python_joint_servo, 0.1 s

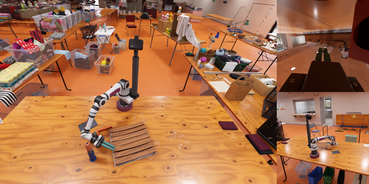R joints -9 82 61 41 111 6, 405 306 67, -34 93 -11, -94 -33 10, 6. Camera 667 728 979, -61 -50 -62, -66 75 5
arm.servo_j([-0.160, 1.438, 1.058, 0.717, 1.939, 0.104])
arm.gripper.move(0.006)

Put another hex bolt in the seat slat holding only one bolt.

arm.servo_j([-0.158, 1.438, 1.056, 0.717, 1.938, 0.095])
arm.gripper.move(0.000)
